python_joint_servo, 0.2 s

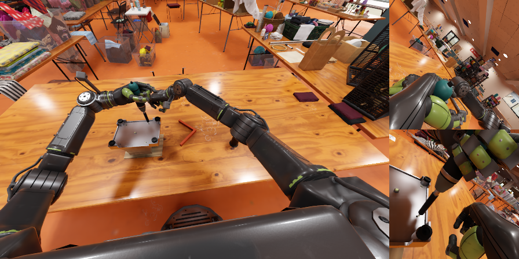R joints 65 3 -59 56 70 -48 -22, 619 113 141, 12 22 -97, 48 84 25, 4, tips 18 33 107, 18 61 108, 7 44 74, -10 41 66, -22 40 60. L joints 46 35 -33 75 133 -67 14, 520 102 309, -50 -87 0, -86 50 -2, 20, tips 15 -22 124, 15 -71 125, 6 -44 74, -9 -37 71, -22 -33 68. Torso joints 409. Base. Head -8 52. Camera 99 -8 611, 61 -8 -79, -14 -99 0
right.servo_j([1.128, 0.048, -1.038, 0.974, 1.225, -0.832, -0.393])
right.gripper.move(0.004)
right.move_thumb(0.018, 0.033, 0.107)
right.move_index(0.018, 0.061, 0.108)
right.move_middle(0.007, 0.044, 0.074)
right.move_ring(-0.010, 0.041, 0.066)
right.move_little(-0.022, 0.040, 0.060)
left.servo_j([0.810, 0.607, -0.569, 1.315, 2.321, -1.161, 0.240])
left.gripper.move(0.020)
left.move_thumb(0.015, -0.022, 0.124)
left.move_index(0.015, -0.071, 0.125)
left.move_middle(0.006, -0.044, 0.074)
left.move_ring(-0.009, -0.037, 0.071)
left.move_little(-0.022, -0.033, 0.068)
torso.move(0.409)
base.move(0.000, 0.000, 0.000)
head.move(-0.136, 0.904)

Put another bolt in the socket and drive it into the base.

right.move_thumb(0.017, 0.033, 0.107)
right.move_index(0.018, 0.062, 0.108)
right.move_middle(0.007, 0.043, 0.074)
left.servo_j([0.811, 0.610, -0.571, 1.323, 2.316, -1.155, 0.245])
left.move_thumb(0.014, -0.022, 0.124)
left.move_middle(0.006, -0.044, 0.073)
left.move_ring(-0.010, -0.043, 0.060)
left.move_little(-0.022, -0.041, 0.052)
